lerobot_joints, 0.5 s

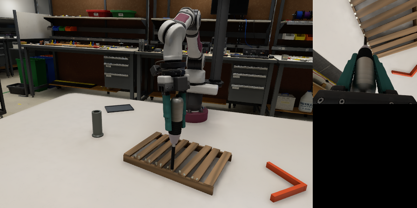R joints 0 48 57 -15 80 -73, 549 26 179, 11 12 -99, -74 67 0, 36. Camera 1126 136 428, -91 -27 -31, -29 96 3
{"j1.pos": 0.4, "j2.pos": 48.4, "j3.pos": 57.4, "j4.pos": -15.2, "j5.pos": 80.3, "j6.pos": -73.5, "grip.pos": 45}

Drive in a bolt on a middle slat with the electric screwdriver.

{"j1.pos": 0.3, "j2.pos": 48.7, "j3.pos": 57.2, "j4.pos": -15.9, "j5.pos": 80.6, "j6.pos": -73.3, "grip.pos": 32}
